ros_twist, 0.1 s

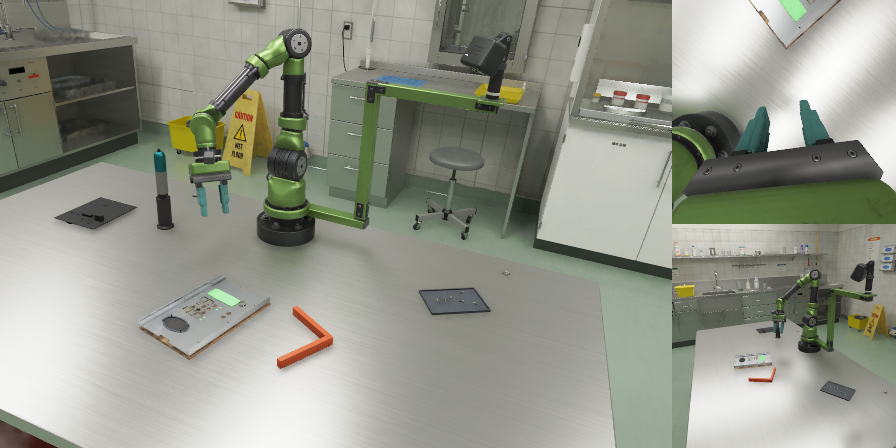R 209 -98 134, 23 27 -93, 75 -66 0, 44. Camera 1200 601 703, -84 -31 -44, -38 92 7

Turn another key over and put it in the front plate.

twist: {linear: {x: -0.166, y: -0.152, z: 0.027}, angular: {x: 0.25, y: -0.28, z: -0.54}}
gripper: {position: 0.044}
